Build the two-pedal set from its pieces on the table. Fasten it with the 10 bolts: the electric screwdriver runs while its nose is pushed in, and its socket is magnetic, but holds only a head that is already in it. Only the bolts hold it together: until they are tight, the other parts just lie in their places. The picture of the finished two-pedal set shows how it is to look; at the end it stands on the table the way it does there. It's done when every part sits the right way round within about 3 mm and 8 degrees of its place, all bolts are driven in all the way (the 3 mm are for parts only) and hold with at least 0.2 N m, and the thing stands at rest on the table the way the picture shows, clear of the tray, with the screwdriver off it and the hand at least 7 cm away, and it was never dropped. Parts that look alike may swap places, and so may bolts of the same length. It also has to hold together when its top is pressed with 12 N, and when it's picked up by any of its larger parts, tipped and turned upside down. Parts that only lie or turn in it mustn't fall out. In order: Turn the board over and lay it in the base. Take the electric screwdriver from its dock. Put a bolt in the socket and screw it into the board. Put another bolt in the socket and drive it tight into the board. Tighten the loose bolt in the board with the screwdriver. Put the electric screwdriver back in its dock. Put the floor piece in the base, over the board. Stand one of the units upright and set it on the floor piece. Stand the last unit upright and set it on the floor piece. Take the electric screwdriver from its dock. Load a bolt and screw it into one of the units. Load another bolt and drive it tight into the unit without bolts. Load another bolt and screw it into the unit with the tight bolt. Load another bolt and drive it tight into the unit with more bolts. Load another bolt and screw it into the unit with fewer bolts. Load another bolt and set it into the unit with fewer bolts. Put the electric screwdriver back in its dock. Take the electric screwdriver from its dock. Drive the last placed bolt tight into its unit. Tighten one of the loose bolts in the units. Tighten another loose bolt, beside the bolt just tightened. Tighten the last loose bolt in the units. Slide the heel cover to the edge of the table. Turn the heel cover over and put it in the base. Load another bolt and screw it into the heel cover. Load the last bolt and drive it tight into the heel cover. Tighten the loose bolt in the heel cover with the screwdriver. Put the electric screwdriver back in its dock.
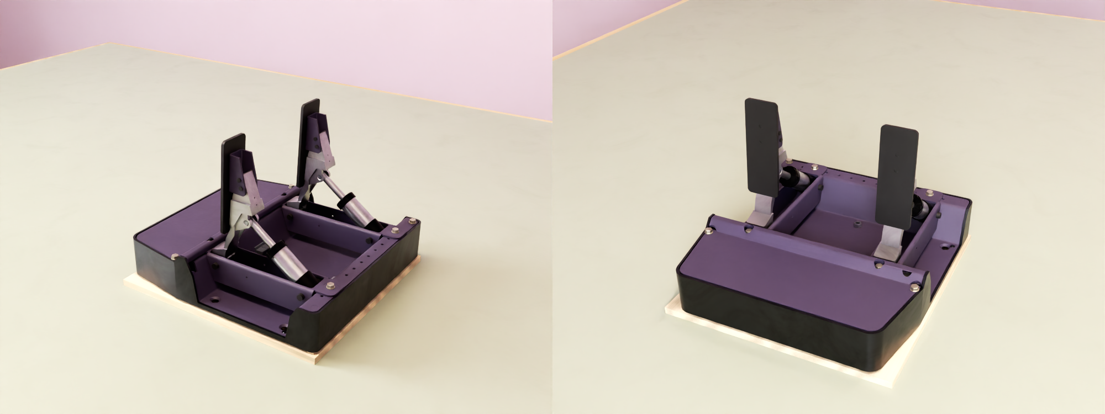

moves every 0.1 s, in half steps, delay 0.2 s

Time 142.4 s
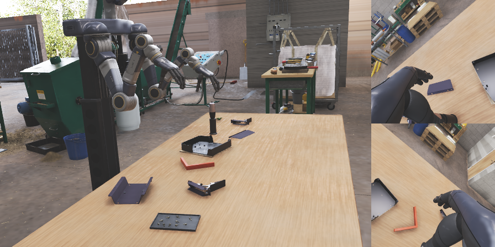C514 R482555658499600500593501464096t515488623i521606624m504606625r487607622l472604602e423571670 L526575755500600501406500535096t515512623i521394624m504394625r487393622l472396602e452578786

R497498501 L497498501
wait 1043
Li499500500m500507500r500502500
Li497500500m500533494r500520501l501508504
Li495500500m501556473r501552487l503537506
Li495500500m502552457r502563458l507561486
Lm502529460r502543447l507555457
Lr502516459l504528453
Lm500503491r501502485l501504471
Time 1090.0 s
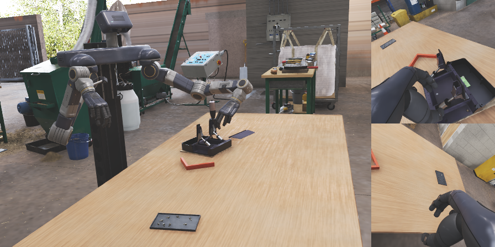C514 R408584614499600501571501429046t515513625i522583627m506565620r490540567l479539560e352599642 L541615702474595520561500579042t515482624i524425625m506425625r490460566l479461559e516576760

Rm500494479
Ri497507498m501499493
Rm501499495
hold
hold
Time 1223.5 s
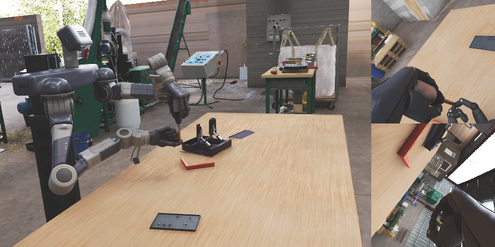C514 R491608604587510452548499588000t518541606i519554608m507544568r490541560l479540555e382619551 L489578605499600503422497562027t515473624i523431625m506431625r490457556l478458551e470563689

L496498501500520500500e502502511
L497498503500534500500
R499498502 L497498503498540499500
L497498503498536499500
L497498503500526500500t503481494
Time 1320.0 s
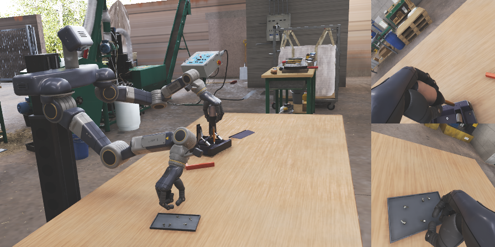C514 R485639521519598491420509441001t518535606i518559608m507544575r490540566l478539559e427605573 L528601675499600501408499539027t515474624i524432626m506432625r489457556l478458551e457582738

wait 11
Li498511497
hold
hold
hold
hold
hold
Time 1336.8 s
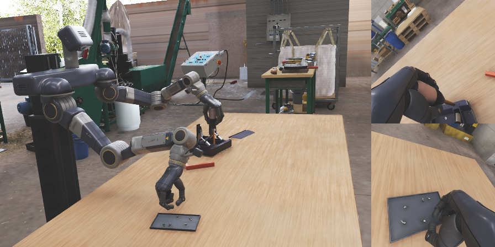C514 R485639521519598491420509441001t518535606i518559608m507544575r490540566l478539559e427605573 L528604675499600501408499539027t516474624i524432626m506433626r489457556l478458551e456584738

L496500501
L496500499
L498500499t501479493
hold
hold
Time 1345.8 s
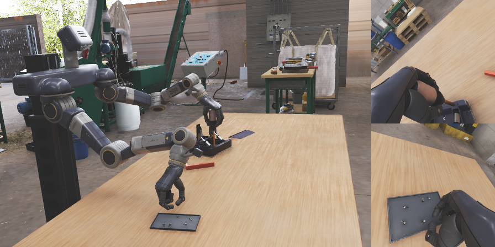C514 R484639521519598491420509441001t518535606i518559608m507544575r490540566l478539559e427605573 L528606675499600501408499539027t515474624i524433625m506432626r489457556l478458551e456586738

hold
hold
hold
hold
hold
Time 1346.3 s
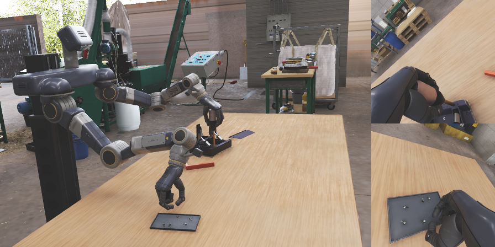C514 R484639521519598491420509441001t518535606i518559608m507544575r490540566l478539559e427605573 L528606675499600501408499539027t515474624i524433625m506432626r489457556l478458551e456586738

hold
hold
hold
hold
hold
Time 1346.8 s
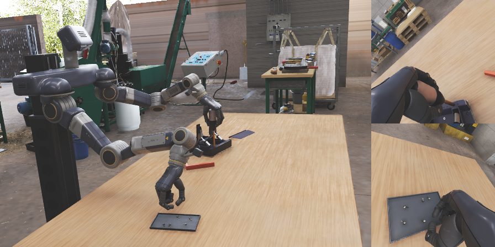C514 R484639521519598491420509441001t518535606i518559608m507544575r490540566l478539559e427605573 L528606675499600501408499539027t515474624i524433625m506432626r489457556l478458551e456586738

hold
hold
hold
Lt503479494
hold
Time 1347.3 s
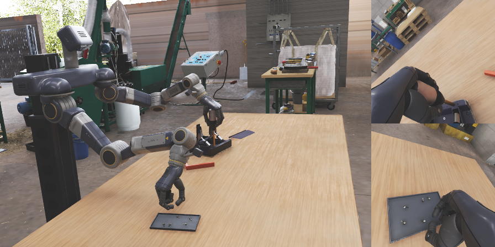C514 R484639521519598491420509441001t518535606i518559608m507544575r490540566l478539559e427605573 L528606675499600501408499539027t515474624i524433625m506432626r489457556l478458551e456586738

hold
hold
hold
hold
hold
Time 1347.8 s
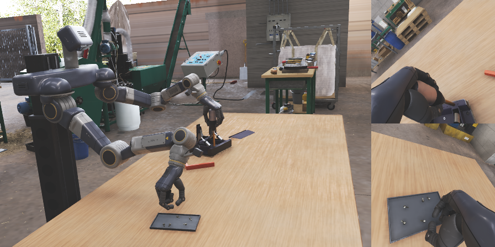C514 R484639521519598491420509441001t518535606i518559608m507544575r490540566l478539559e427605573 L528606675499600501408499539027t515474624i524433625m506433626r489457556l478458551e456586738

hold
hold
Lt502479494
hold
hold
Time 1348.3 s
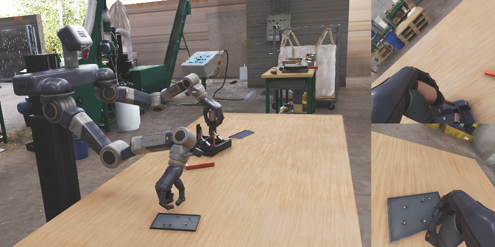C514 R484639521519598491420509441001t518535606i518559608m507544575r490540566l478539559e427605573 L528606675499600501408499539027t515474624i524433625m506433626r489457556l478458551e456586738

hold
hold
hold
hold
hold
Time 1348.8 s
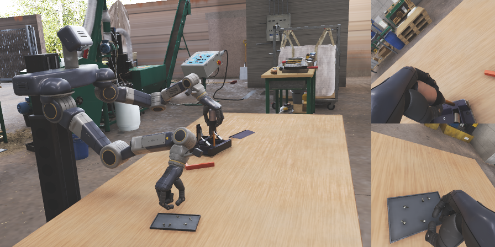C514 R484639521519598491420509441001t518535606i518559608m507544575r490540566l478539559e427605573 L528606675499600501408499539027t515474624i524433625m506433626r489457556l478458551e456586738

hold
hold
hold
Lt501479494
hold
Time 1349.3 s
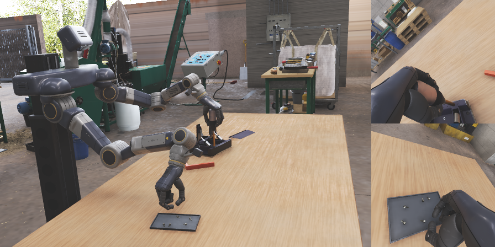C514 R484639521519598491420509441001t518535606i518559608m507544575r490540566l478539559e427605573 L528606675499600501408499539027t515474624i524433625m506433626r489457556l478458551e456586738

hold
hold
hold
hold
hold
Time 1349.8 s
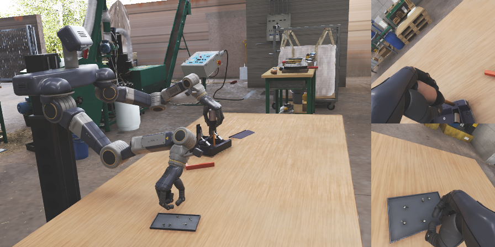C514 R484639521519598491420509441001t518535606i518559608m507544575r490540566l478539559e427605573 L528606675499600501408499539027t515474624i524433625m506432626r489457556l478458551e456586738

hold
hold
hold
hold
hold
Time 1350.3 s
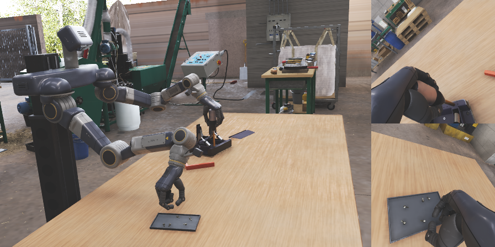C514 R484639521519598491420509441001t518535606i518559608m507544575r490540566l478539559e427605573 L528606675499600501408499539027t515474624i524433625m506432626r489457556l478458551e456586738

hold
hold
hold
hold
hold
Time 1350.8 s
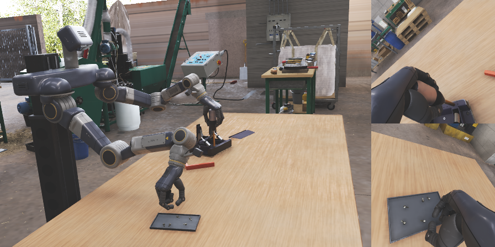C514 R484639521519598491420509441001t518535606i518559608m507544575r490540566l478539559e427605573 L528606675499600501408499539027t515474624i524433625m506432626r489457556l478458551e456586738

hold
hold
hold
hold
L498504499
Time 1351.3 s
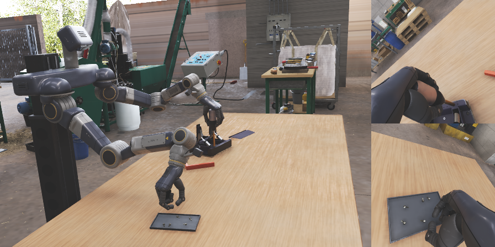C514 R484639521519598491420509441001t518535606i518559608m507544575r490540566l478539559e427605573 L528606675499600501408499539027t515474624i524433625m506432626r489457556l478458551e456586738

L498506499
L498508499
L497508501t502479494
L497508501
hold
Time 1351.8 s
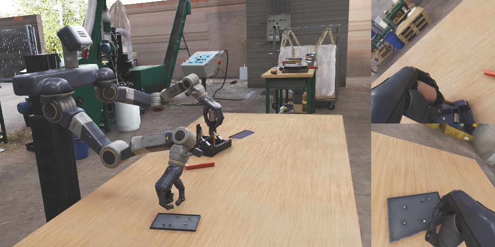C514 R484639521519598491420509441001t518535606i518559608m507544575r490540566l478539559e427605573 L528607675499600501408499539027t515474624i524433625m506433626r489457556l478458551e456586738

hold
L497508501
hold
L499506502
hold
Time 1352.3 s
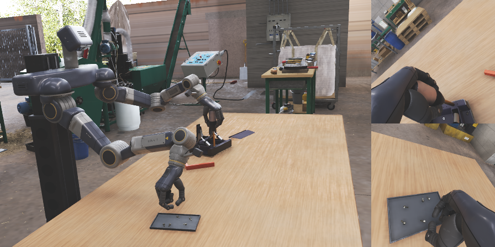C514 R484639521519598491420509441001t518535606i518559608m507544575r490540566l478539559e427605573 L528607675499600501408499539027t515474624i524433625m506433626r489457556l478458551e456586738

hold
hold
hold
Lt503479494
hold
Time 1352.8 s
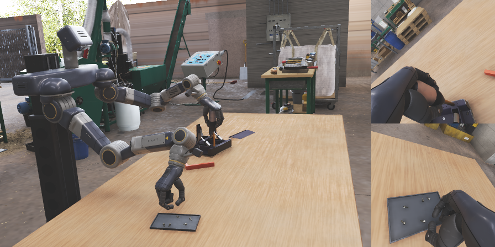C514 R484639521519598491420509441001t518535606i518559608m507544575r490540566l478539559e427605573 L528607675499600501408499539027t515474624i524433625m506433625r489457556l478458551e456586738

L497502501
L497500501
L498498499
Le502492501
hold
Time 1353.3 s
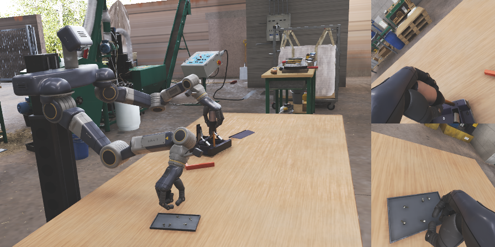C514 R484639521519598491420509441001t518535606i518559608m507544575r490540566l478539559e427605573 L528607675499600501408499539027t515474624i524433625m506433625r489457556l478458551e456586738

L497500501
hold
hold
hold
hold
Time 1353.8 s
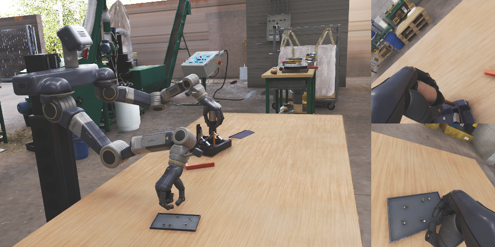C514 R484639521519598491420509441001t518535606i518559608m507544575r490540566l478539559e427605573 L528607675499600501408499539027t515474624i524433625m506433625r489457556l478458551e456585738

Lt501479494
hold
hold
hold
hold
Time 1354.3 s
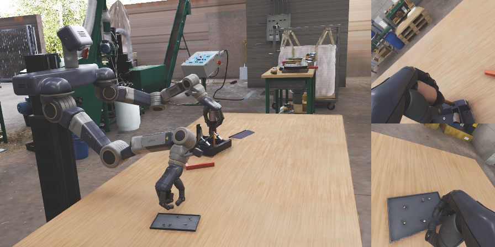C514 R484639521519598491420509441001t518535606i518559608m507544575r490540566l478539559e427605573 L528607675499600501408499539027t515474624i524433625m506433625r489457556l478458551e456585738

hold
hold
hold
hold
hold
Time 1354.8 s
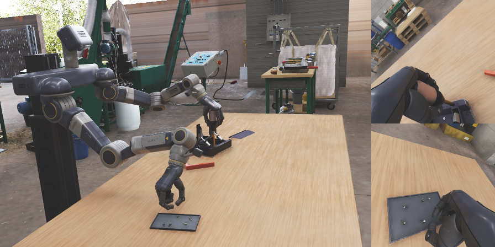C514 R484639521519598491420509441001t518535606i518559608m507544575r490540566l478539559e427605573 L528607675499600501408499539027t515474624i524433625m506433625r489457556l478458551e456585738

hold
R498500499
R499502497
R499504496
R501508496
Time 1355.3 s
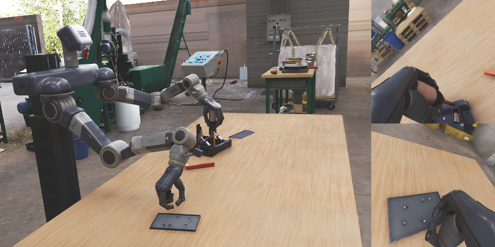C514 R484639521519598491420509440001t518535606i518559608m507544575r490540566l478539559e427605573 L528607675499600501408499539027t515474624i524433625m506433625r489457556l478458551e456585738

R502510494 L498502499t501488497i499505499m500505498
R502510494500498500500 Lt500499500i500501500m500501500
R502508494 Lt500501500i500499500m500499500
R501508496 L498502499502500501500t500502500i500497500m500497500
R501510496 Lt500502500
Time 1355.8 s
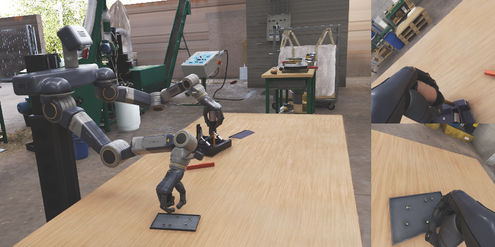C514 R485641519518598491420509440001t518535606i518559608m507544575r490540566l478539559e428604573 L528607675499600501408499539028t515475624i524432626m506432626r489457556l478458551e456585738

R502510494500498500500 Lt500501500
R502508494 Lt500499500i500506500m500505500r501502510l501503509
R503506499 Li500506500
R503506499 Li500506500m500506500
R501506498 L497500501t501495499i499502499m500501499
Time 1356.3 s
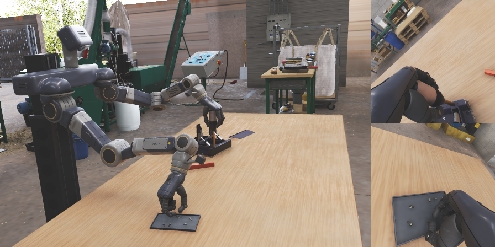C514 R486644518518598491421509439001t518535606i518559608m507544575r490540566l478539559e428603572 L528607674499600502408498540031t515477624i524432626m506431626r490459561l479460555e456585738

R498504499 Lt501486497i499505498m500504498r500500499l500499499
R498506499 L497500501t502479495i498508497m500507496r500500497l500500497
R498506499 L497496501t502479494i499510497m500509496l501500497
R498506499 L498490499r500500497l501500497
R497506501 L498478499m500509497r500500497
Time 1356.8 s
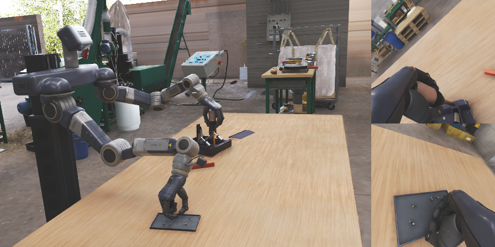C514 R487646517518598491421509439001t518535606i518559608m507544575r490540566l478539559e428603572 L528607675499600502408498539028t515476624i524433625m506433625r490459564l479461558e456585738

R497504501 L498462499i498510497l500500498
R497504501 L496456499r499500497l500500498
L498466499l500500498
R498504499i500501501 L500478500r500499497l500499498
L500488500r500499497l500499498
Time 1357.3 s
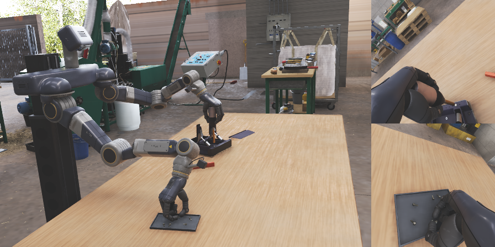C514 R487647517518598491421509439001t518535606i518558607m507544575r490540566l478539559e428603572 L528600675499600502408498540027t515475624i524433625m506433625r490460560l479461554e458581737

Lt501480495
Ri499502502 Lr500499498l500499499
Ll500499499
Lr500499499
Lr499499499l500499499
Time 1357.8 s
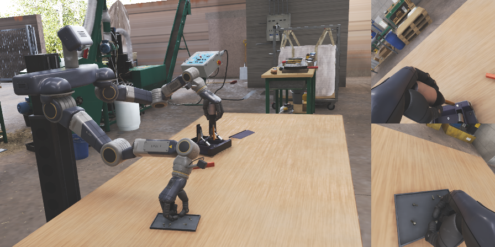C514 R487647517518598491421509439001t518535606i519558607m507544575r490540566l478539559e428603572 L528599675499600502408498539027t515475624i524433625m506433625r490459557l479460552e458580737

Ri499502502
hold
hold
Ri499503502
hold
hold
hold
hold
hold
hold
hold
Ri499503503
hold
hold
hold
Ri499503502
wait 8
Ri499503501
hold
hold
L496496499
hold
Ri499503502
hold
hold
hold
hold
Ri500501501
Rt500502499i500498500m500500499r500500499
Rt500504498i501496498m500500497r500500497l501500497 Lt502479494
Rt500504498
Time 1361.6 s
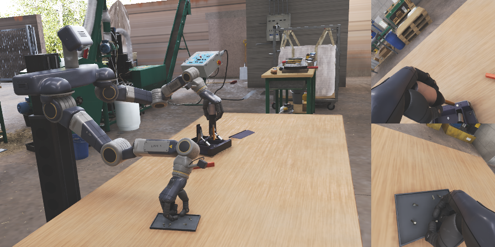C514 R487647517518598491421509439001t518535606i518559607m507544575r490540566l478539559e429603572 L528599675499600502408498539027t515475624i524433625m506433625r489457556l478458551e458580737

Rt500503499m500500497r500500497
Rm500500497r500500497l501500498
Ri500499500m500500497r500500497l500500498
Rt500502499i500498500m500500497r500500497l500500498
Rm500500497r500500497l500500498
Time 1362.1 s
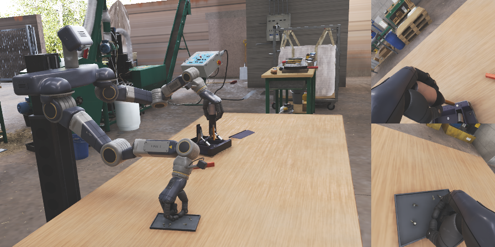C514 R487648517518598491421509439000t518539605i519556605m507544570r490540562l479539556e428603572 L528599675499600502408498539027t515475624i524433625m506433625r489457556l478458551e458580737

Ri500498500m500500497l500501498
Rt500502500m500500497r500501497l500501498 Li499509498
Ri500498500m500500497
Rl500501499
Rm500501498r499501499l500501499
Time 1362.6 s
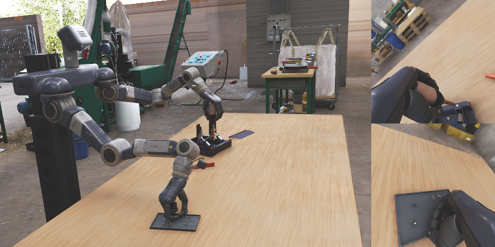C514 R487648517518598491421509439000t518540604i519554606m507544565r490541558l479540552e428603572 L528599675499600502408498539027t515475624i524433625m506433625r489457556l478458551e458580737

Rt500502499i500497499
Rr500501499l500501499
Rr500502499
Rt500503499
hold
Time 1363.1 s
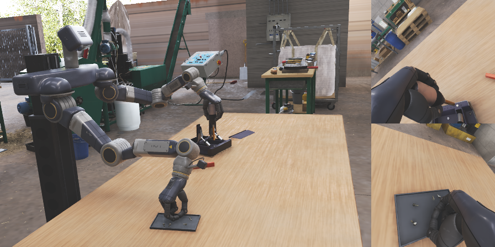C514 R487648517518598491421509439000t518541605i519554606m507545563r490542556l478542551e428603572 L528599675499600502408498539027t515475624i524433626m506433625r489457556l478458551e458580737

hold
hold
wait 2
R497500501t500502499l500500501
R497498501t500501500i500498500m500500501r500499501 Lm499508497
R497496501m500500502r500499502l501499502
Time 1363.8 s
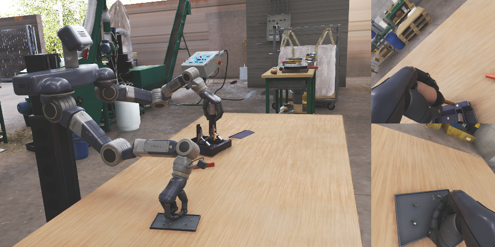C514 R487648517518598491421509439000t518541605i519554607m507545563r490543556l478542551e428603572 L528599675499600502408498539027t515475624i524433626m506433625r489457556l478458551e458580737

R497492501
R496488501t500502499m500499502r500499502l501499502 Li499510497
R496486501m500499502
R496484499
R498482499m500500502r500500501
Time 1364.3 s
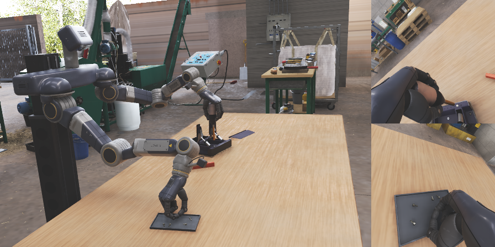C514 R487646517518598491421509439000t518540606i519554607m507544566r490542559l479541553e428603572 L528599675499600502408498539027t515475624i525433625m505433625r489457556l478458551e458580737

Rl500500501
R496496501
R496498501
hold
hold
